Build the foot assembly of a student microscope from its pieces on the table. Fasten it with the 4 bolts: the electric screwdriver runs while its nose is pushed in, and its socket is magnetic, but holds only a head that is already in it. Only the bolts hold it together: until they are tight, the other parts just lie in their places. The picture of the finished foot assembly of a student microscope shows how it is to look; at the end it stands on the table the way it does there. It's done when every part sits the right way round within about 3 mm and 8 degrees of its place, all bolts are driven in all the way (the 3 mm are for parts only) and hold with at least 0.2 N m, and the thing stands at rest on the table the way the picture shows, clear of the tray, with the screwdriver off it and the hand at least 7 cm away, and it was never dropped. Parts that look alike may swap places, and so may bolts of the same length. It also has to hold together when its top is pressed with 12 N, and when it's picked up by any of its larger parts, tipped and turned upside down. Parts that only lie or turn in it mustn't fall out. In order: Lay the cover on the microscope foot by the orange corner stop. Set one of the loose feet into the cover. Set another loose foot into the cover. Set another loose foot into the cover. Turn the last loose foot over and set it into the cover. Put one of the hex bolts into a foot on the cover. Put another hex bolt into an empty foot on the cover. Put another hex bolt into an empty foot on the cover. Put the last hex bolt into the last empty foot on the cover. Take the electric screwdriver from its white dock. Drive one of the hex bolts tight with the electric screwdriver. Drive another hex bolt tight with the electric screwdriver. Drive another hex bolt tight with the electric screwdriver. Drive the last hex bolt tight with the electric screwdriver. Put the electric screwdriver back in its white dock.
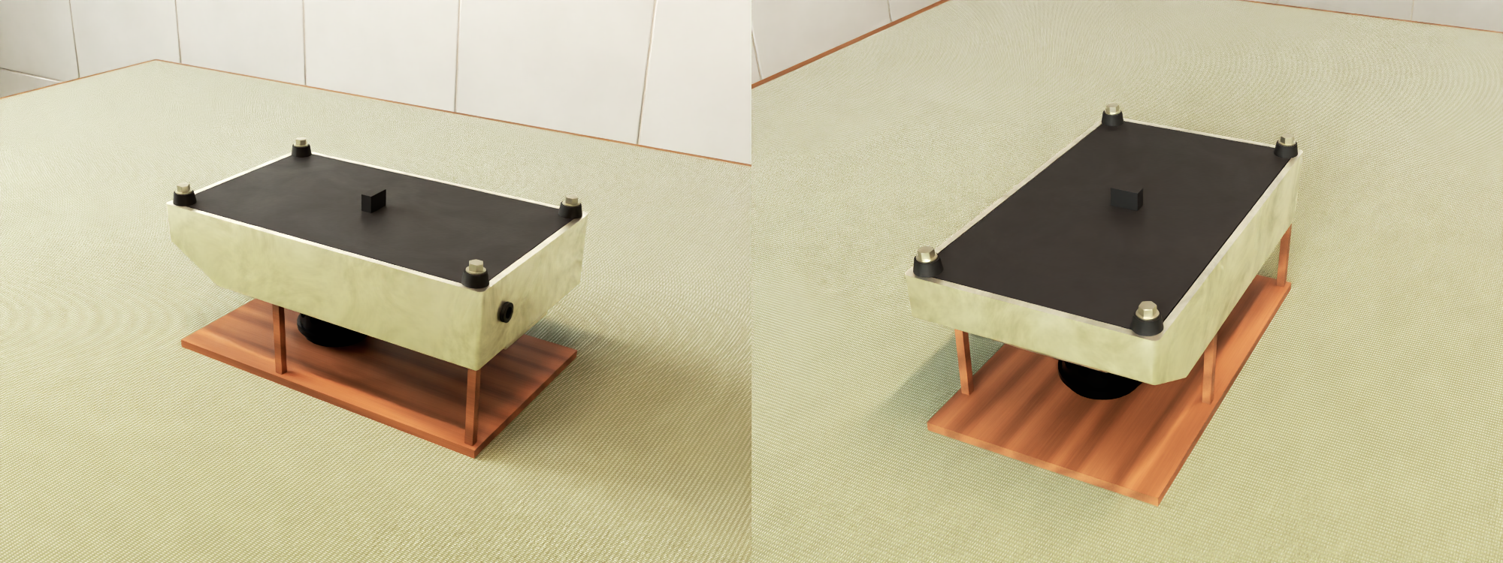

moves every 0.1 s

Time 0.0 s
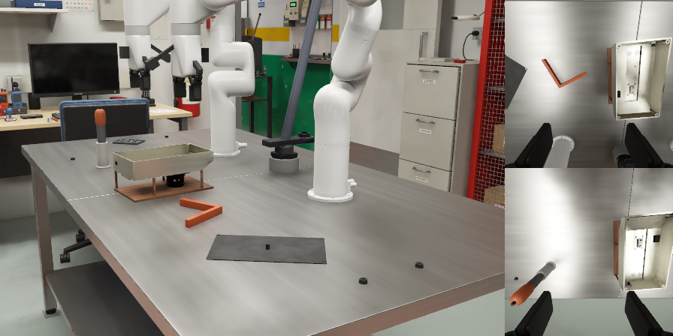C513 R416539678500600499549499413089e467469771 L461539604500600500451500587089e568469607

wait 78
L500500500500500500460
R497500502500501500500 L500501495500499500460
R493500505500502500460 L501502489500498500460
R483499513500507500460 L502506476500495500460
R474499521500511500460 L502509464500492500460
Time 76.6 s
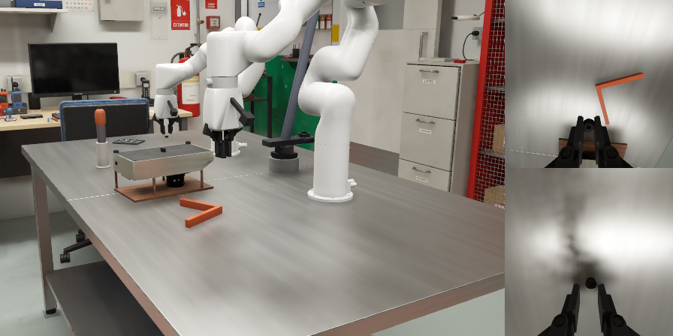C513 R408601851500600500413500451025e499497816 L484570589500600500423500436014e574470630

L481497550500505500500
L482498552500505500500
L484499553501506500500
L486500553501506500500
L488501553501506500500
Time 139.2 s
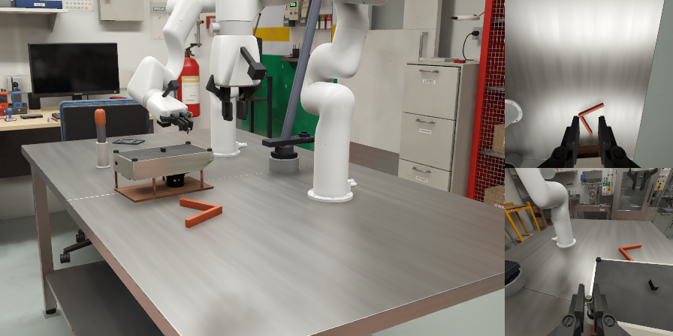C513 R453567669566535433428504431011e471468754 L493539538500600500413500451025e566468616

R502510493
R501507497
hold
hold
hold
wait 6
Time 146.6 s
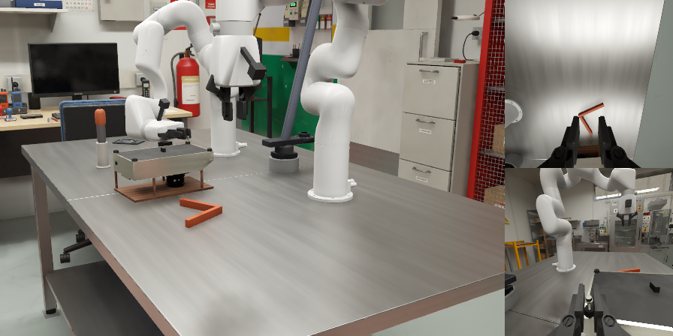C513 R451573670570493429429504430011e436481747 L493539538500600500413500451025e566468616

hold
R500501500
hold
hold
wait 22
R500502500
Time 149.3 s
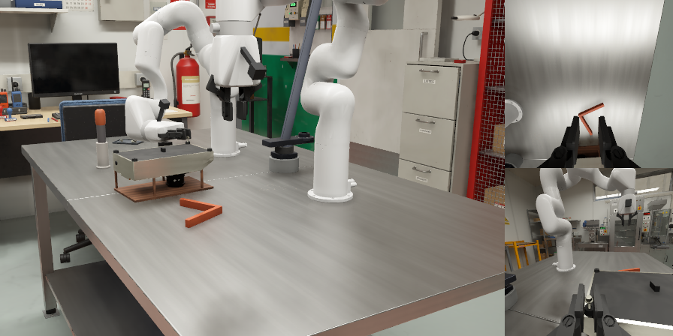C513 R451573670570493429429504430011e436481747 L493539538500600500413500451025e566468616

R500503500
R500503500
hold
R500501500500500500514
R500501500500500500510
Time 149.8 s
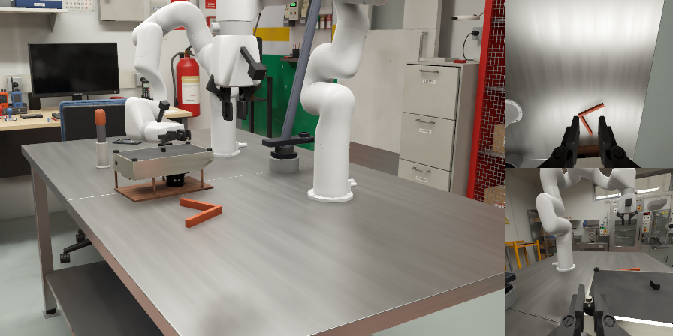C513 R451574669570493429429503430011e435481747 L493539538500600500413500451025e566468616

hold
hold
hold
hold
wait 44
R499498501
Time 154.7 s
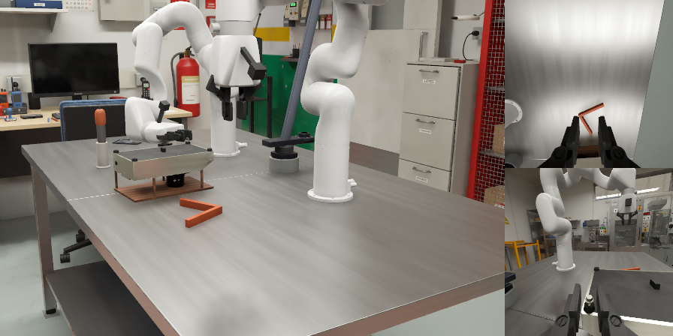C513 R451574670570493429429503430021e435482747 L493539538500600500413500451025e566468616

R497494504
R491489509501501500495
R482484514503503498500
R473482518506506496500
R468484521509510494500
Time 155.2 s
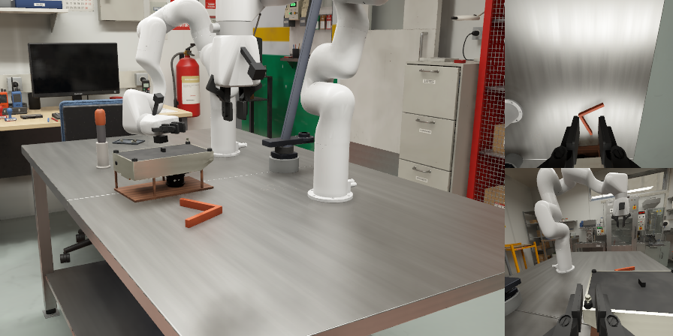C513 R444568675567495426426509433016e441477751 L493539538500600500413500451025e566468616

R464488523511512492500
R463491523512512492500
R462493524512513492500
R464495525512513492500
R464497526512513492500
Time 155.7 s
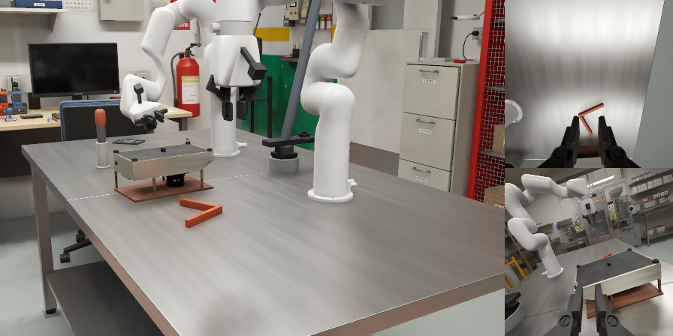C513 R425564687548504412416532456016e451472758 L493539538500600500413500451025e566468616

R465497527512513492500
R465497529512513492500
R466498530512513492500
R467499531512513492500
R468500532512513492500
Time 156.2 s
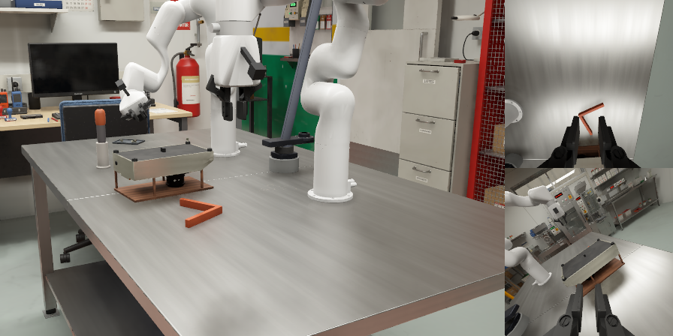C513 R407563702528518406415551485016e458470762 L493539538500600500413500451025e566468616

R469500534512513493500
R471500534512513493500
R472501536513513492500
R474502537513513492500
R475502539513513492500
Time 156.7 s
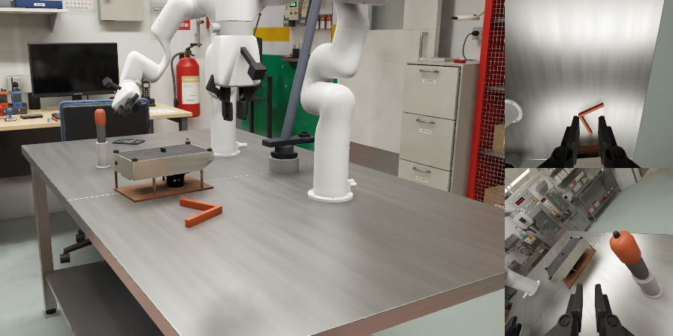C513 R392563721509537407424562517016e464468764 L493539538500600500413500451025e566468616

R477503538512513492500
R478504541512513492500
R480505541513513492500
R482505540513513492500
R483506542513513492500
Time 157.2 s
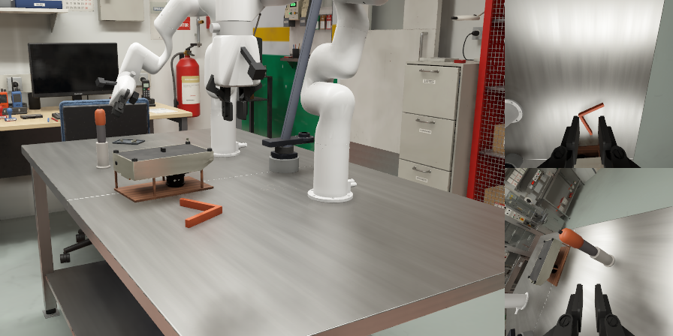C513 R381565742495556417441565547016e466468765 L493539538500600500413500451025e566468616

R485507542512512492500
R486506543512513493500
R489507543513513492500
R491509543513513492500
R492511544513513492500
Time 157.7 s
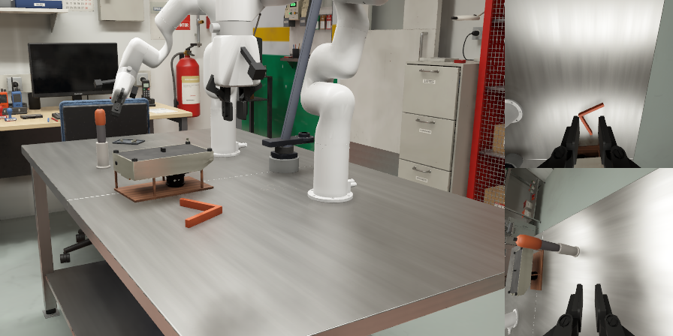C513 R375569764487573433464559572016e465468766 L493539538500600500413500451025e566468616

R494513545513513492500
R495512543513513492500
R497514544513513492500
R498515543513513492500
R501517542512513492500
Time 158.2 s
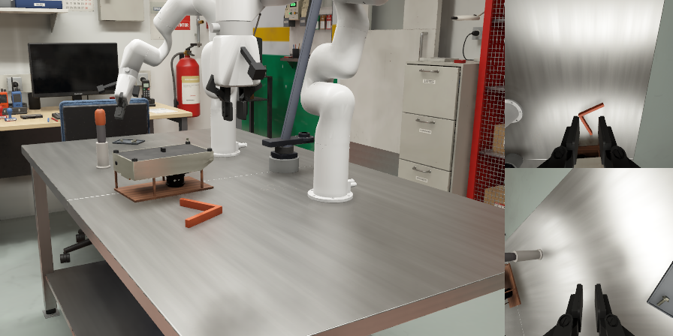C513 R373576787486588454491545589016e461469768 L493539538500600500413500451025e566468616

R502518541512513492500
R504521540513513492500
R504524537513512492500
R506528533513512492500
R506530529512512493500
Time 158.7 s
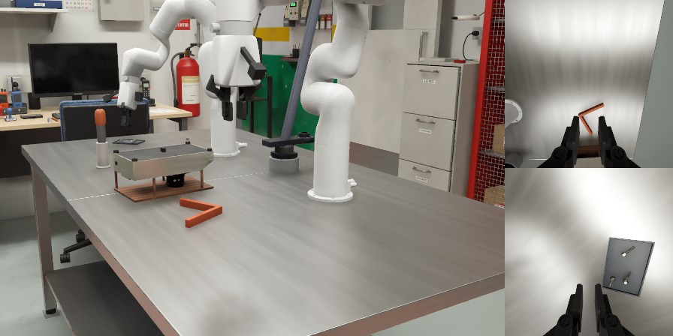C513 R375587808492597478518524596016e454472771 L493539538500600500413500451025e566468616

R505531520510510494500e483507506
R503528511508507495500
R502521504505504497500
R501512500
hold
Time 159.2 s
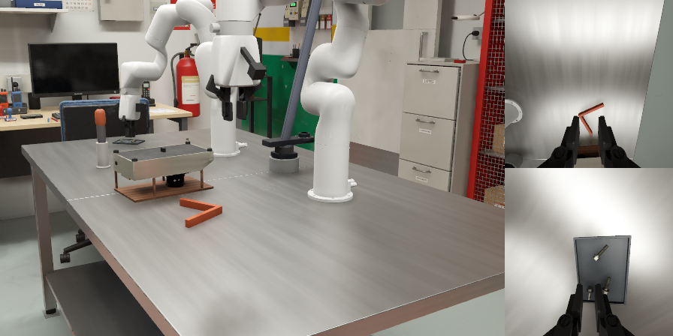C513 R376599814497599489530511595016e446475773 L493539538500600500413500451025e566468616

hold
hold
R500500500
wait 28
R500502500500501500500
R499506499501501500500
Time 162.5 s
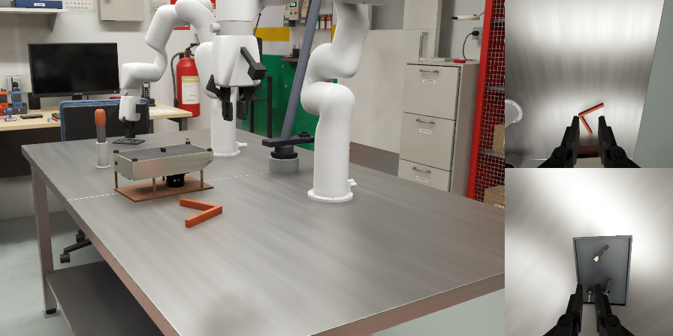C513 R376600814496599490531511595016e446475773 L493539538500600500413500451025e566468616

R500509499
R500509499
R500506501
R500504500
R500502500
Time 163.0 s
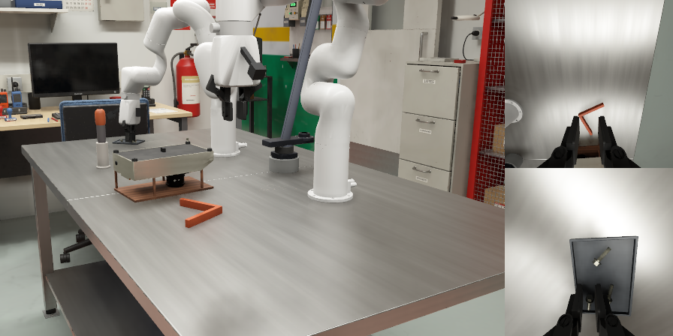C513 R376603814496599490531510595016e444476773 L493539538500600500413500451025e566468616

R500501500
R500501499500500500491
hold
R500500500
hold
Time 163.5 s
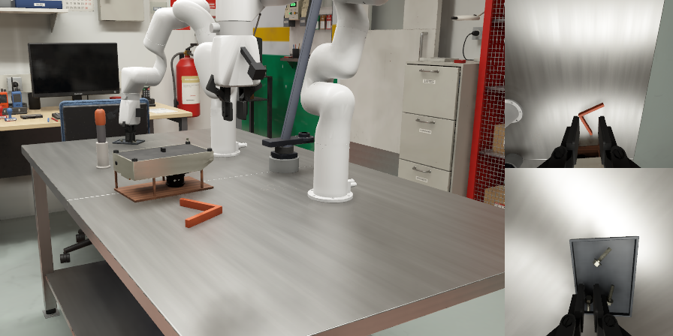C513 R376604814496599490531510595011e444476773 L493539538500600500413500451025e566468616

hold
hold
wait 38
R500499500
R500495500
R499487499
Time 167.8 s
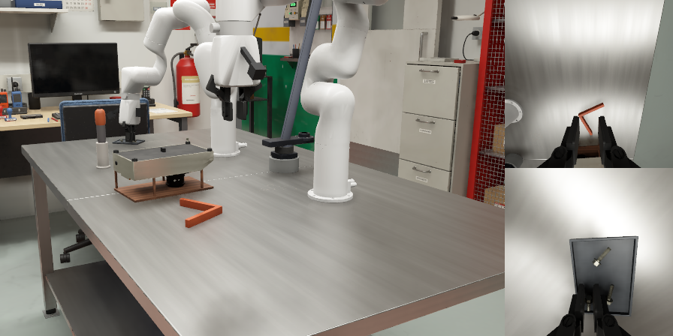C513 R376603814496599490531510595011e444476773 L493539538500600500413500451025e566468616

R495476494500500501500
R490469487501500502500
R482468476502500504500
R476472466502500505500
R472476458503500505500
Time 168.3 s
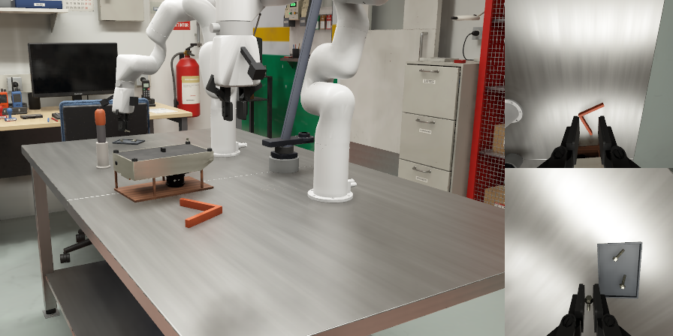C513 R369589804491599492530510595011e453471769 L493539538500600500413500451025e566468616

R471478455503500506500
R473481453503499506500
R474482452502499506500
R475484451502500506500
R477486450503500506500
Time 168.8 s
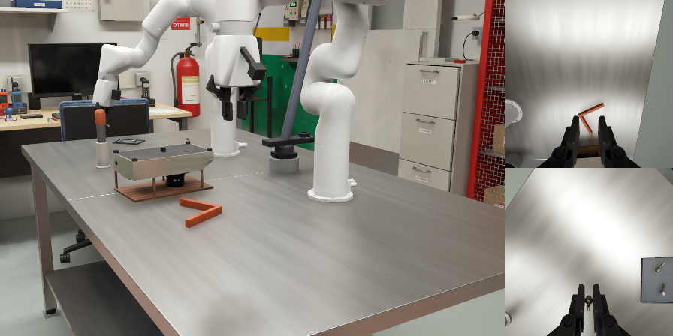C513 R355579780481598497529509595011e457470764 L493539538500600500413500451025e566468616

R479487450503500506500
R481487448502500506500
R484488447502499506500
R486489445503499506500
R488491446503500506500
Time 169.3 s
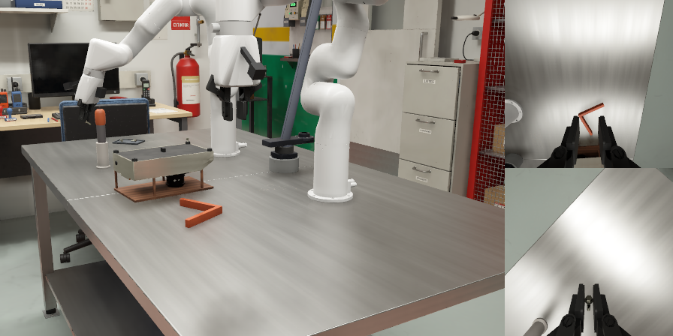C513 R346573753471596502528507596011e457470759 L493539538500600500413500451025e566468616

R489491444502500506500
R492491443503500506500
R495491445503500506500
R498491442502499506500
R501492444503499506500
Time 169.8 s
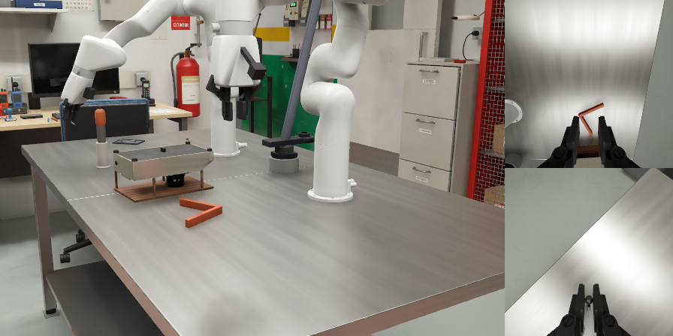C513 R343568724461592506527505596011e455471754 L493539538500600500413500451025e566468616

R502492445503500506500
R506494444503500506500
R510494445503500506500
R512493444502500506500
R515495445503500506500
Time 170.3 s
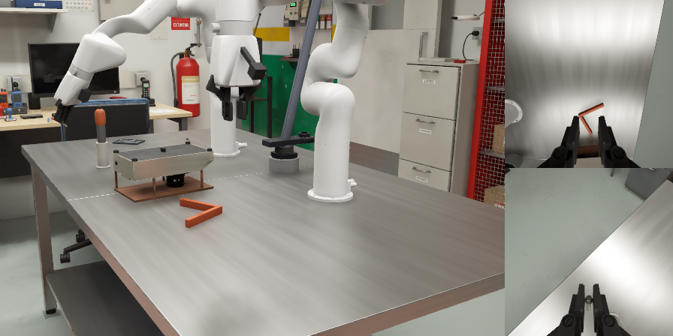C513 R346564695451587510526504596011e453473747 L493539538500600500413500451025e566468616

R517496447503500506500
R521495445503499506500
R522495449503500506500
R526497450503500506500
R528496449503500506500
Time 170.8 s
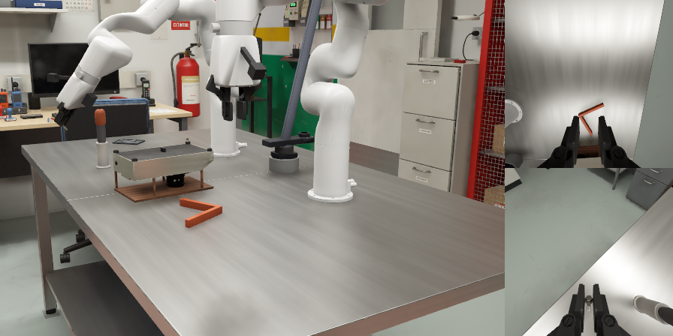C513 R357562668443581514526502597011e453476737 L493539538500600500413500451025e566468616

R530497451503499506500
R532498454503500506500
R535499454503500506500
R537499455503500506500
R538500458503500506500
